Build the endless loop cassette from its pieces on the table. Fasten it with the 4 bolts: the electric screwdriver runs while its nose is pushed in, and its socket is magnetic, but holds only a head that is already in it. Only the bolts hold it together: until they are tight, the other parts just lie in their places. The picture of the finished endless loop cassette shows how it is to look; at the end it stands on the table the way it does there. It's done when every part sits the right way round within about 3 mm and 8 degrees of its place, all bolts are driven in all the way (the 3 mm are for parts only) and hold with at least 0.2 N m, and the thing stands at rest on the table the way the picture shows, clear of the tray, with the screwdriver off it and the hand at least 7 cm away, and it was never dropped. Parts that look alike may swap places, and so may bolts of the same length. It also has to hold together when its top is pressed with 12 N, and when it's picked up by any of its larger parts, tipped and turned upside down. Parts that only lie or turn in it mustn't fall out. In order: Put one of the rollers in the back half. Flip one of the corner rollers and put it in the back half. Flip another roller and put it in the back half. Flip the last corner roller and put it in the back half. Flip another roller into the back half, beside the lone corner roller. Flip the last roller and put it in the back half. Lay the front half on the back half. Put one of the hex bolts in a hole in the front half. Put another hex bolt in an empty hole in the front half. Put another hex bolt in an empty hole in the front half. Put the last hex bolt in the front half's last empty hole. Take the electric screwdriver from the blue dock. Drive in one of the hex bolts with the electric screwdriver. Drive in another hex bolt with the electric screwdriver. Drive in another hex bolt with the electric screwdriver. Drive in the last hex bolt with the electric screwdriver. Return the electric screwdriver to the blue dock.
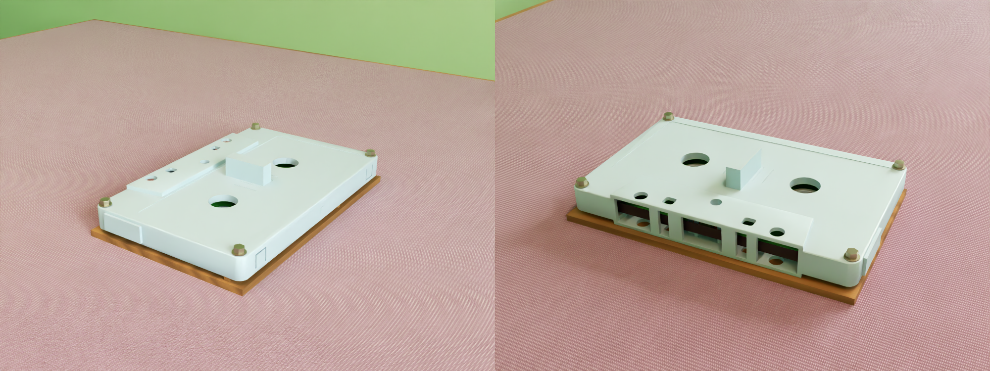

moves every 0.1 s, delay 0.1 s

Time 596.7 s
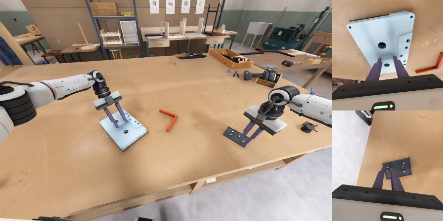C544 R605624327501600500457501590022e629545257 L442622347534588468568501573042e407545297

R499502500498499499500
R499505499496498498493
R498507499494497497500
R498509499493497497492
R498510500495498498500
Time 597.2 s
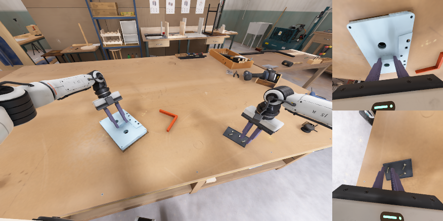C544 R604626326503600494455507589022e627546260 L442622347534588468568501573042e407545297

R499511500498499498500
R500510500499500499500
R500507500
R499504501
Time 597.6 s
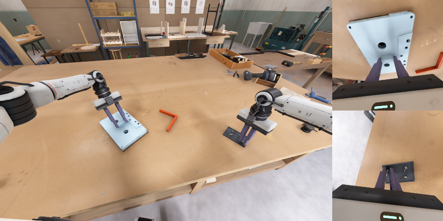C544 R604631326506599489453513588014e623548264 L442622347534588468568501573042e407545297

hold
hold
R500501501500500500493
hold
hold
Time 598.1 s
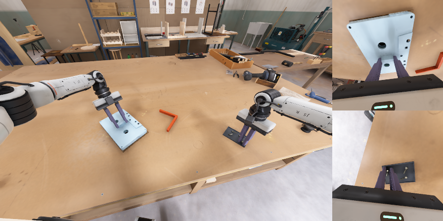C544 R604631326506599489453513588014e623548264 L442622347534588468568501573042e407545297

hold
hold
hold
R500500500500500500496
R499494500
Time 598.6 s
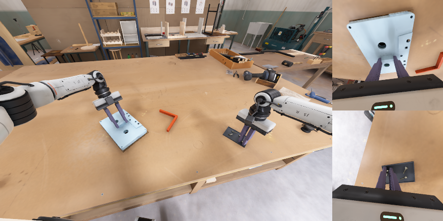C544 R604631326506599489453513588011e623548264 L442622347534588468568501573042e407545297

R500489501
R500487501
R500490500
R500494500
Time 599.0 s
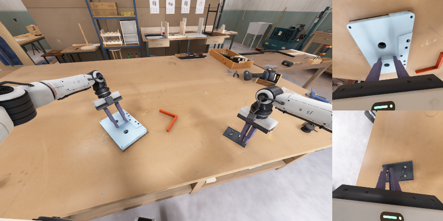C544 R603626326506599489453513588011e624546264 L442622347534588468568501573042e407545297

hold
hold
hold
hold
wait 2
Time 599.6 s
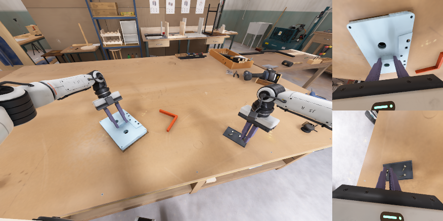C544 R603626326506599489453513588011e624546264 L442622347534588468568501573042e407545297

hold
hold
hold
hold
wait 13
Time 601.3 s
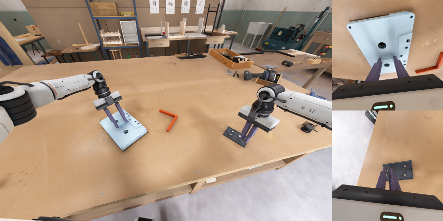C544 R603626326506599489453513588011e624546264 L442622347534588468568501573042e407545297

hold
hold
hold
hold
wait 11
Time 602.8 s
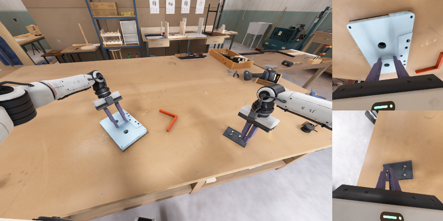C544 R603626326506599489453513588011e624546264 L442622347534588468568501573042e407545297

hold
hold
hold
hold
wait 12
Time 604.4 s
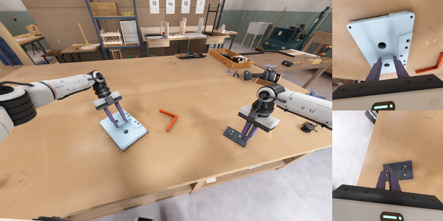C544 R603626326506599489453513588011e624546264 L442622347534588468568501573042e407545297

hold
hold
hold
hold
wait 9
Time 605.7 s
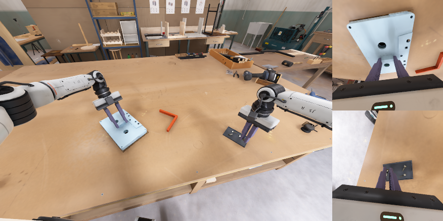C544 R603626326506599489453513588011e624546264 L442622347534588468568501573042e407545297

hold
hold
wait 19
L500503499500500500515
hold
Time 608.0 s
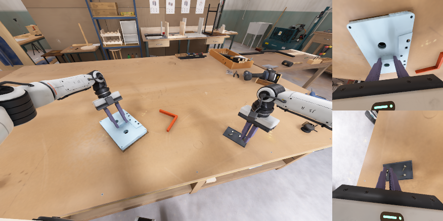C544 R603626326506599489453513588011e624546264 L442622347534588468568501573042e407545297

hold
hold
L500499500
R500493500501500501500 L500493500
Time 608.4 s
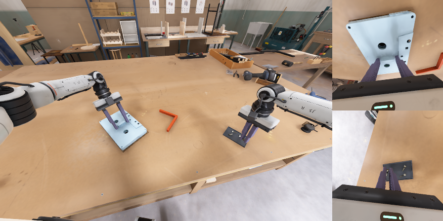C544 R603626326506599489453513588011e624546264 L442623346534588468568501573057e407545297

R498484500 L500486499
R487475500500501504500 L500476494503501502500
R473470501500502507500 L500468489506503504500
R459475501501503510500 L499472486506504505500
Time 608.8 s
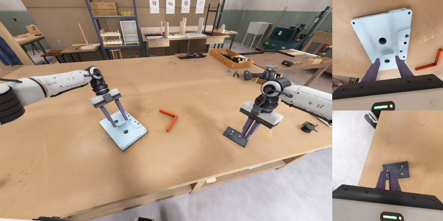C544 R599618326502599490454510588011e625544263 L442615345531590470569500573057e403541295

R449485501502503511500 L499483486505504504500
R445492501501503512500 L499491489504503503500
R445493500501504512500 L499494490503503503500
R445494500501504512500e495502506 L499493485505504505500
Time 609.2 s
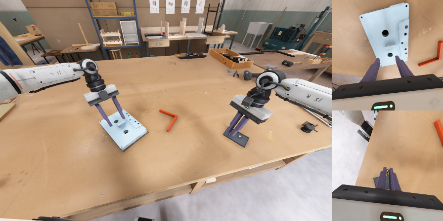C544 R574610326483598492458500591011e622544265 L441608339523594477573499568057e394534287

R445494500501504512500 L499490478508505507500e482488482
R445494501501504512500 L498489474510507508500
R445496502500504512500 L498489472511508509500
R445500502499504512500 L499492473510507509500
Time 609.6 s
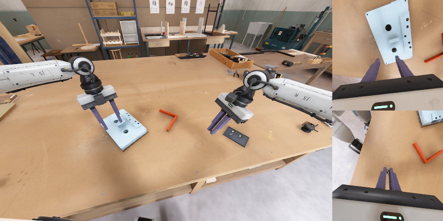C544 R550608326466594494464493593011e618545270 L441603328509599490579499561057e385529279

R445499503499505512500 L500492476509506508500
R446499502499505512500 L500494482506505506500
R447499502498506512500 L499497488503504504500
R447501501497506512500 L499499494501502502500
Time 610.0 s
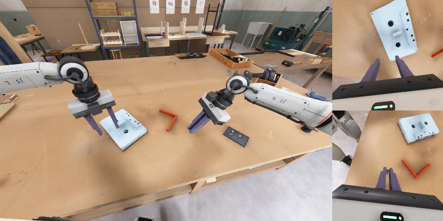C544 R529608327452587495472490595011e613549274 L441600321500600500584500555057e382528274

R447503500497506512500 L500500498
R448503500496506512500
R448504500495506511500
R447506500495506511500
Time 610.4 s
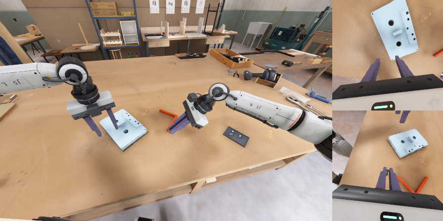C544 R506609327437577494482493598011e605555278 L441600320499600500584501554057e382527274

R447507500496506511500
R450508501496506511500
R455509502496506510500
R469510502497505508500
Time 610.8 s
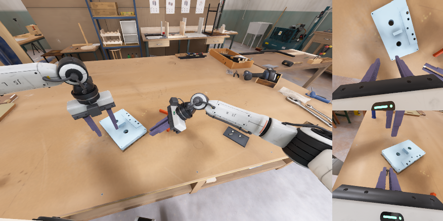C544 R481612327424564495493499600011e591566282 L441600320499600500584501554057e382527274

R484511502499503505500
R495508501
R499503500500501501500
hold
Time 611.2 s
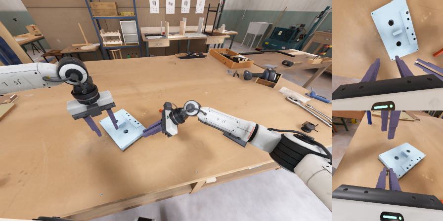C544 R476615327420561496495500600011e588570281 L441600320499600500584501554057e382527274

hold
hold
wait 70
R499501503
R497501508
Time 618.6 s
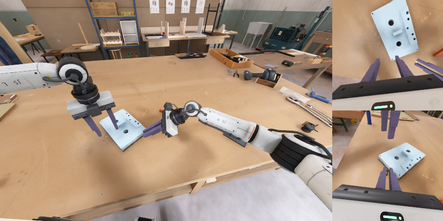C544 R477615327420560497496500600011e588570281 L441600320499600500584501554057e382527274

R496502514
R495503519500500499500
R494503521
R494502520500500499500
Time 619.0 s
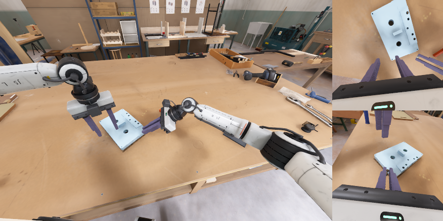C544 R475616334421561496495500600011e583570283 L441600320499600500584501554057e382527274

R495503518
R496504513
R497505508
R497505504
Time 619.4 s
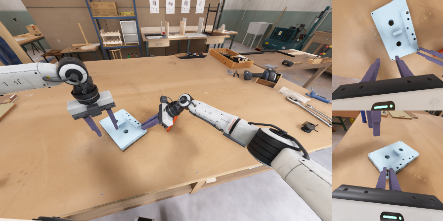C544 R472618340421561496495501600011e574569285 L441600320499600500584501554057e382527274

R498505501
R498504500
R499504500
R499505500
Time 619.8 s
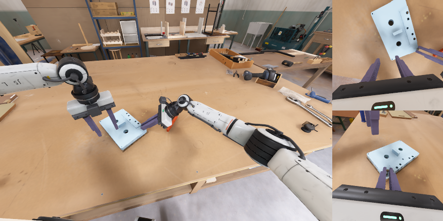C544 R471619341421561496495500600011e572570285 L441600320499600500584501554057e382527274

R499503500500500502500
R499502499500500508500
R500502500499500514500
R501502500499500516500
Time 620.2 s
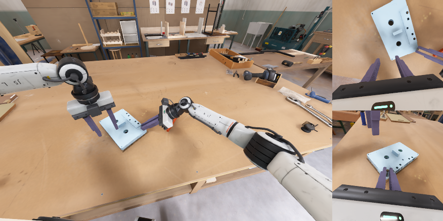C544 R472619341414551496495501600011e572574283 L441600320499600500584501554057e382527274

R502502500500500516500
R502502500500501516500
R503502500499501516500
R503501501499500516500
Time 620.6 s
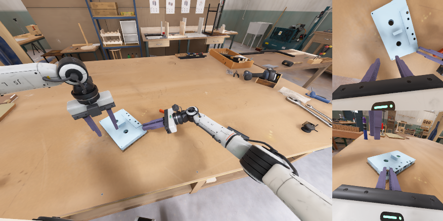C544 R473620341405532496496501600011e571581279 L441600320499600500584501554057e382527274

R502500500500500513500
R501500500500500506500
hold
R500500501500500500500
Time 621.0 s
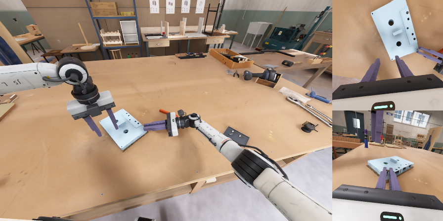C544 R474620341402517495495501600011e565584277 L441600320499600500584501554057e382527274

hold
hold
hold
hold
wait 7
